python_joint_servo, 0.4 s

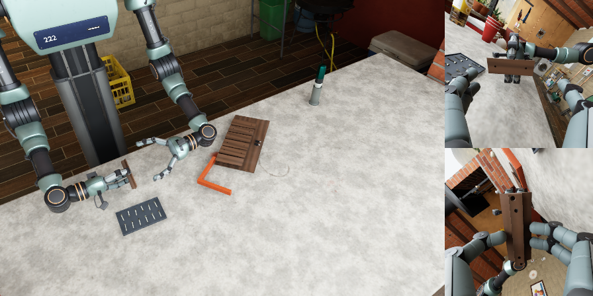R joints 12 0 54 86 -89 96, 445 -7 89, -1 100 -8, -50 -7 -86, 30, tips 0 -25 129, 12 22 131, -12 22 131. L joints 10 7 54 96 -93 4, 430 68 98, 2 -100 0, -87 -1 50, 118, tips 0 68 145, 12 -67 147, -12 -67 146. Torso joints 780. Base. Camera 1257 -145 964, -60 38 -70, 53 85 0
right.servo_j([0.217, 0.005, 0.938, 1.501, -1.551, 1.681])
right.gripper.move(0.030)
right.move_thumb(0.000, -0.025, 0.129)
right.move_index(0.012, 0.022, 0.131)
right.move_middle(-0.012, 0.022, 0.131)
left.servo_j([0.173, 0.121, 0.946, 1.678, -1.627, 0.075])
left.gripper.move(0.118)
left.move_thumb(0.000, 0.068, 0.145)
left.move_index(0.012, -0.067, 0.147)
left.move_middle(-0.012, -0.067, 0.146)
torso.move(0.780)
base.move(0.000, 0.000, 0.000)

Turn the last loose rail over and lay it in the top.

right.servo_j([0.208, -0.033, 0.893, 1.540, -1.565, 1.622])
right.gripper.move(0.015)
right.move_thumb(0.000, -0.017, 0.126)
right.move_index(0.012, 0.015, 0.128)
right.move_middle(-0.012, 0.015, 0.129)
left.servo_j([0.173, 0.122, 0.947, 1.677, -1.626, 0.076])
left.move_index(0.012, -0.067, 0.146)
